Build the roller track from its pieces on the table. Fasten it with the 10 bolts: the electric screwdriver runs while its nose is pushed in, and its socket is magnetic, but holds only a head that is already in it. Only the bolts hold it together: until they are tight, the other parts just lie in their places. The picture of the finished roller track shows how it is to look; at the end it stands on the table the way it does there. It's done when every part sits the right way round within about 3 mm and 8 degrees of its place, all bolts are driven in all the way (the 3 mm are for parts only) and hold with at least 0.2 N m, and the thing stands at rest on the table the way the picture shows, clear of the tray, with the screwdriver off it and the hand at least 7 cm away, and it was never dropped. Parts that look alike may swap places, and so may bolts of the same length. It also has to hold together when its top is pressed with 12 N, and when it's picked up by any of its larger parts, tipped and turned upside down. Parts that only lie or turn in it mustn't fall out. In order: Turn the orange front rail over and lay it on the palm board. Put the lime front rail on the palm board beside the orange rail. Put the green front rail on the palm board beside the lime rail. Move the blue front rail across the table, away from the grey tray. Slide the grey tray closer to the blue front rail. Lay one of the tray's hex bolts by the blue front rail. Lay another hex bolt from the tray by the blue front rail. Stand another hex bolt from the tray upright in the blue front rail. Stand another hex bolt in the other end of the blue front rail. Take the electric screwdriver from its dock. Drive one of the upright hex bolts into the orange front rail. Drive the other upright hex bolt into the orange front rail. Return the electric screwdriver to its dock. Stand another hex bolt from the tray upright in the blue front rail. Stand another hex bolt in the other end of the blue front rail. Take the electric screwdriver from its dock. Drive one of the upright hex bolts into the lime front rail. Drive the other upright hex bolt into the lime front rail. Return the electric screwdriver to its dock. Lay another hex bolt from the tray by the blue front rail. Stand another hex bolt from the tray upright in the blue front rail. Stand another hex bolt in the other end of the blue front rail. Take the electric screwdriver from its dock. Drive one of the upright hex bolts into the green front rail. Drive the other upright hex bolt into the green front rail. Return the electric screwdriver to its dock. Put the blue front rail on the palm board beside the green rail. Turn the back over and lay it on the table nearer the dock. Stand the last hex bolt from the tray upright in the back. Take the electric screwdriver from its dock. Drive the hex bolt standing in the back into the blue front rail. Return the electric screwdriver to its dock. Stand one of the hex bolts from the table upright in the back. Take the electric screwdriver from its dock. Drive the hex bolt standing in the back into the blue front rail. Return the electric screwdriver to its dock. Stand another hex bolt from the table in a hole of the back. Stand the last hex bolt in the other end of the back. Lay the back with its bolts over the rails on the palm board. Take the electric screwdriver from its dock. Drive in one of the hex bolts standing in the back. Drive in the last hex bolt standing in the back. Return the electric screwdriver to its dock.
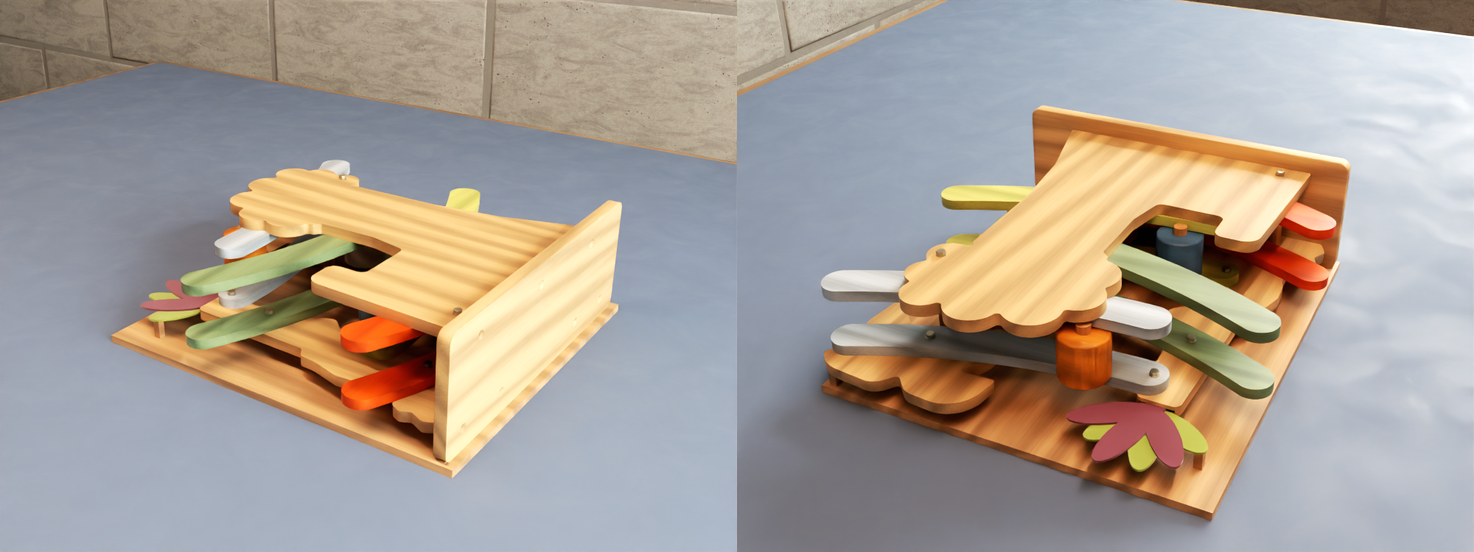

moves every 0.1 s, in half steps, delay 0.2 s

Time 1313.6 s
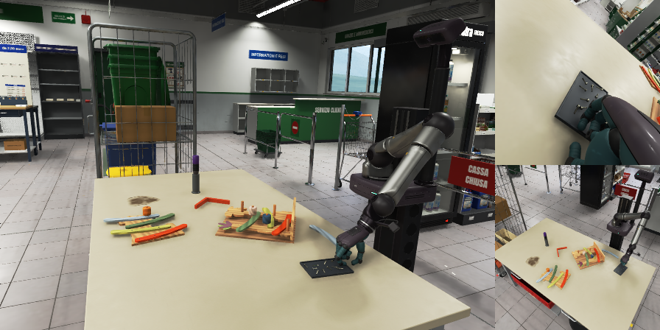C513 R589643514497600498404496472009t518530606i518565608m506544574r490540566l479539559e669527554

R507506504
R503504502i500493499
R502494501
R502478501
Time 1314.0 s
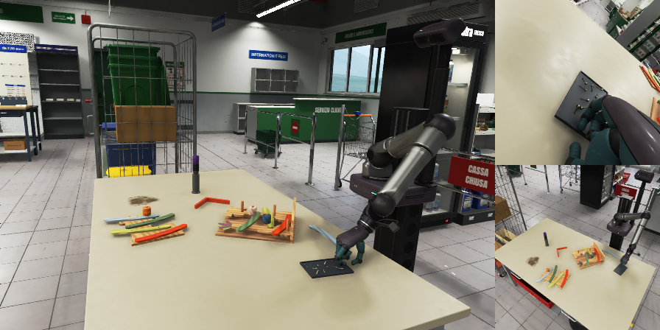C513 R588643514497600498404496472009t518530606i518564608m506544574r490540566l479539559e670528553

R501460503
R501444503
R501444503i500502500
R499456502i499505500
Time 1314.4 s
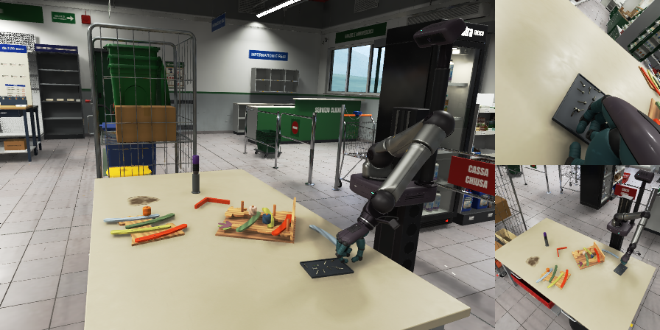C513 R588638514497600498404497472006t518530606i518558607m506544574r490540566l479539559e669524556

R499472502
Ri500503500
hold
R501498503
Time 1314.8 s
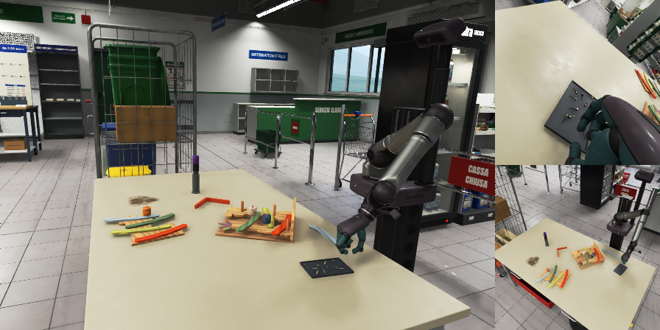C513 R588632514497600498404497472008t518530606i518563607m506544574r490540566l479539559e669520559

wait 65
B500502500
B500510499
B500524497
B501534496
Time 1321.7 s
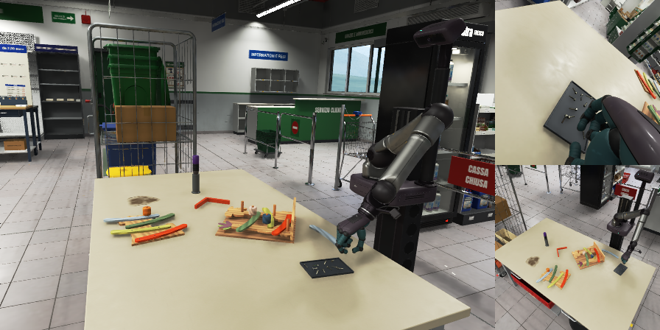C513 R588632514497600498404497472008t518530606i518564607m506544574r490540566l479539559e669520558

B501534497
B500522498
hold
hold
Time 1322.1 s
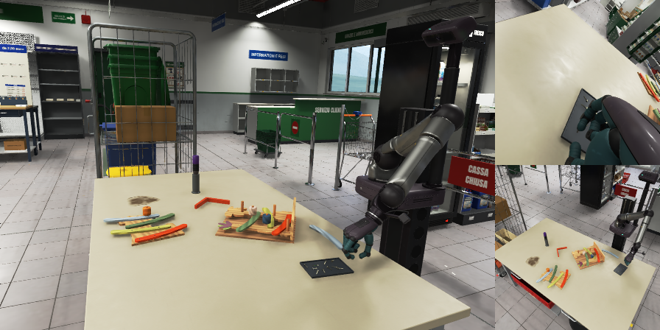C513 R592632501497600499404497473008t518530606i518564607m506544574r490540566l479539559e674520546

hold
hold
hold
hold
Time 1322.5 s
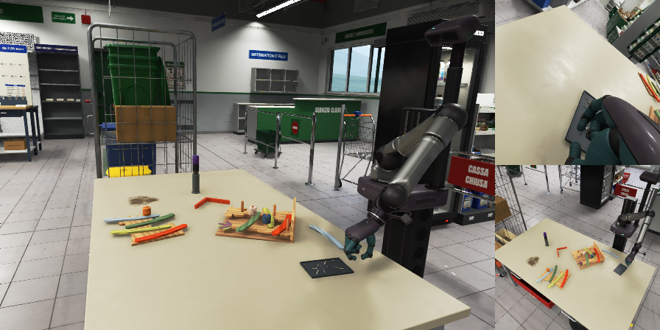C513 R592632502497600498404497473008t518530606i518564607m506544574r490540566l479539559e673519546

hold
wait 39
R497496501500504500500
R494492498501508498500t500501500
R484490492502516497500t499500500
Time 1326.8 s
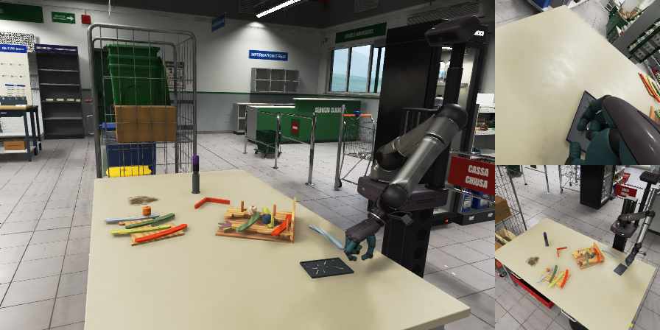C513 R592632502497600499404497473008t518530606i518564607m506544574r490540566l479539559e674520546

R472490484503524495500t500501500
R456492476503534495500t500503499i500497499m500500499r500500499l500500499
R447496472503540495500t500504499i500496499m500500497r500500497l500500497
R441500478505542496500t501505498i501495498l501500497
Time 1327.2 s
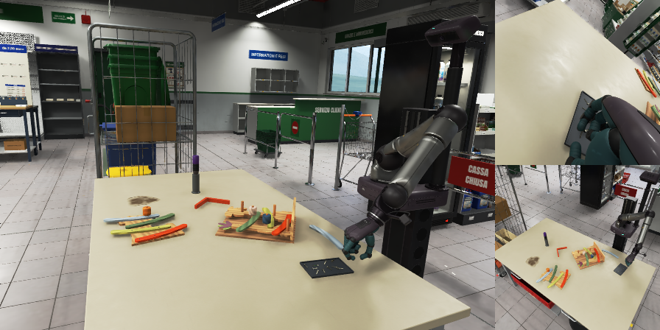C513 R589631500499600500401499483008t517531606i518564607m506544574r490540566l479539559e671522544

R439508487504544498500t500503499i500497499m500500497r500500497
R433514499503544499500t500504499i500497499m500500497r500500497l501501497
R428518508501544503500t500501500i500499500m500500497
R429520518499542504500t500496502i500503502m500500502r500500504l499500503
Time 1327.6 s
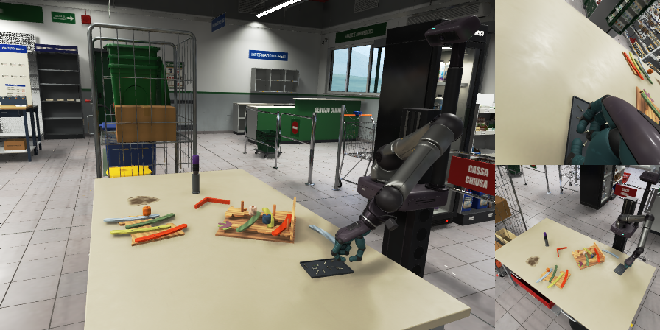C513 R579631496502600503400502508000t518536605i519559606m506544571r490540562l480539556e665531538

R436524525498540506500i499503502m500501504l499501504
R444524528497536508500l499500503
R452522526497530508500m500500502l500500502
R467518517498522506500
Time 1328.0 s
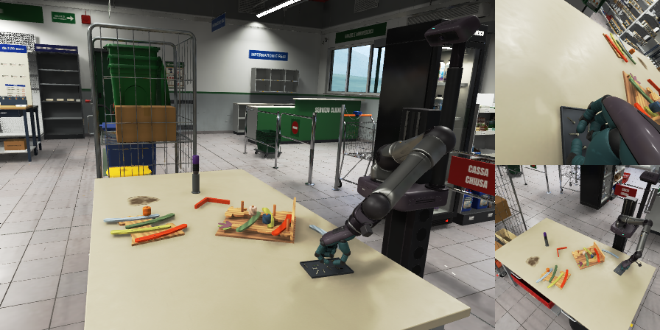C513 R567635499500600502406499533004t518533606i518561607m507544572r490540565l479540558e658541533

R479514510498514503500m500499501
hold
hold
hold
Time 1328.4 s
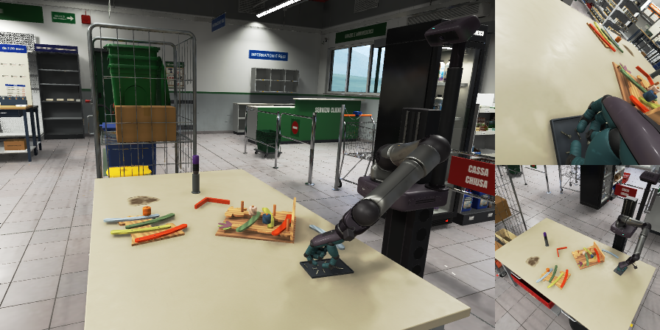C513 R561639501497600501411497545005t518533607i518561608m507543574r490540566l479539560e655546532

R501498503
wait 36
R500502500
R499506497500498500500
R496512495500496500500
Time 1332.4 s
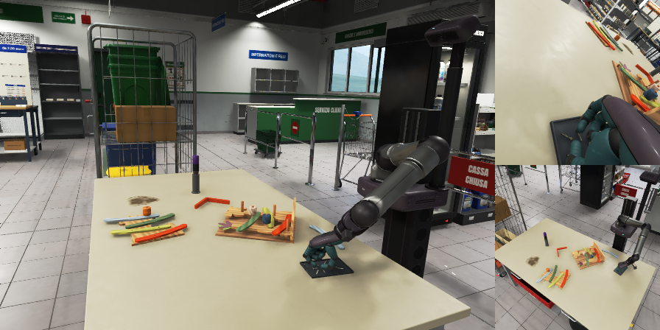C513 R561639501497600501411497545005t518532607i518561608m507543574r490540566l479539560e655546532

R496514492500494500500
R494516494
R496516495500496500500
R498514499
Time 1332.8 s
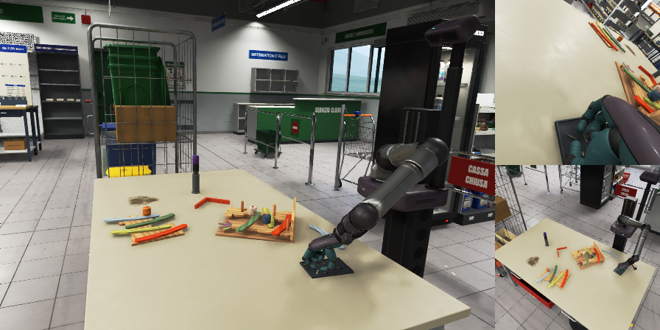C513 R560642500497600501410497543005t518532607i518561608m507543574r490540566l479539560e653548531

hold
hold
R502504501t500501500i500499500
Rt500502500
Rt501504499i501496499m500500498r500500498l500500498
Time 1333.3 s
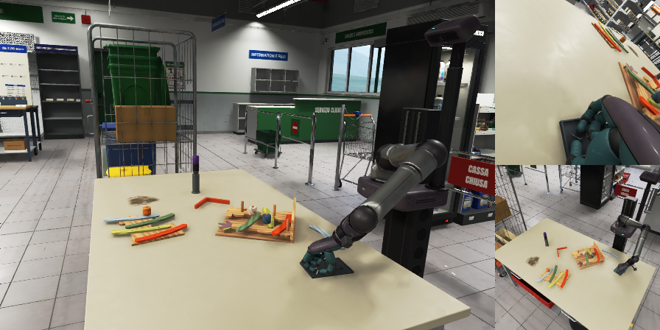C513 R559643499497600501409497542004t517533606i518561608m507543574r490540566l479539560e653549531

Rt501506498i501494497m500500497r500500497
Rm500500497l501500497
Rt501504499m500500497r500500497
Rt501503499i500498500m500500497r500500497l501501498
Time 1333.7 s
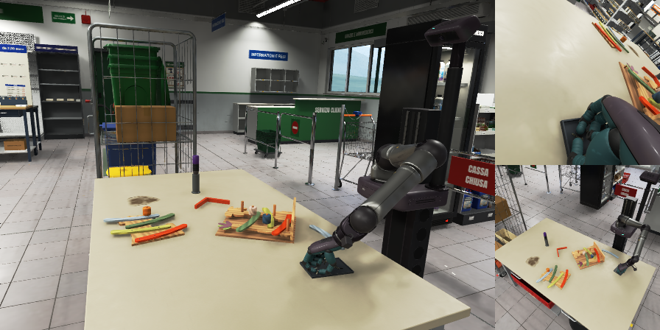C513 R560643499497600501409497542000t517538604i519556605m507543571r490540563l479539557e653549531

R501498503500500500500t501503499m500500497r500500497l500500498
Ri500498500m500500497r500500497l500500498
Rt500503500i500497500m500500497r500500497l500500498
Rt500503500m500500497l500501498
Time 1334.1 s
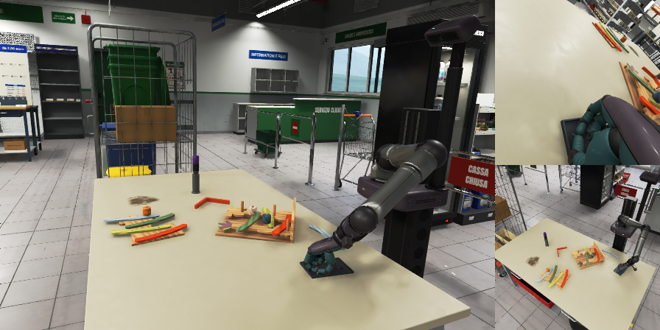C513 R559643499498600501409497542000t518540604i519554606m507543567r490540560l479540555e652549531

Rt500504499m500500497r500501498l500501498
Rt500501500i500499500m500500497r500501498l500501498
R502500504t500498501i500502501m500501501r499502500l500501500
R502502504i500501501m500500505r499500504l500499503
